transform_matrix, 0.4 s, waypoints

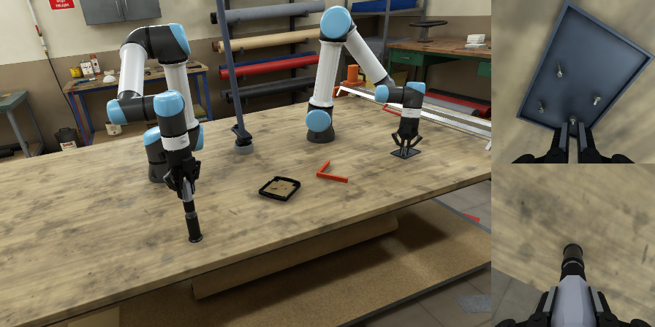R 577 -381 191, 0 0 -100, -48 88 0, 31. L 443 614 32, 15 -20 -97, 79 62 -1, 8. Camera 1444 -449 684, -85 27 -45, 34 94 -9
right matrix: -0.875 -0.483 -0.003 0.577 -0.483 0.875 -0.001 -0.381 0.003 0.001 -1.000 0.191; gripper: 0.031
left matrix: -0.597 0.788 0.153 0.443 0.761 0.616 -0.205 0.614 -0.255 -0.006 -0.967 0.032; gripper: 0.008

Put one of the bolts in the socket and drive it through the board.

right matrix: -0.875 -0.483 -0.003 0.577 -0.483 0.875 -0.001 -0.381 0.003 0.001 -1.000 0.190; gripper: 0.022
left matrix: -0.597 0.788 0.153 0.443 0.761 0.616 -0.204 0.614 -0.255 -0.006 -0.967 0.028; gripper: 0.009
